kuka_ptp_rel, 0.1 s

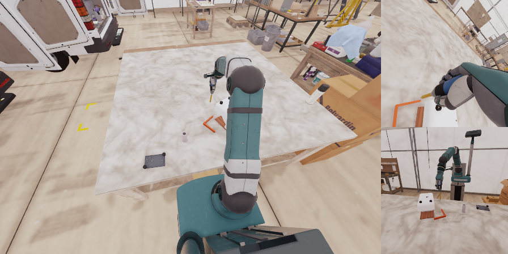R joints 11 39 76 33 -4, 724 -118 348, -10 -2 -99, 99 -14 -10, 28, tips 15 26 124, 24 68 125, 6 69 125. Torso joints 720. Base. Camera 13 161 903, 59 -10 -80, -17 -99 0

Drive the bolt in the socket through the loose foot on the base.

PTP_REL {A1 1.46, A2 2.08, A3 -3.90, A4 2.07, A5 0.15}
GRIP(13.2)
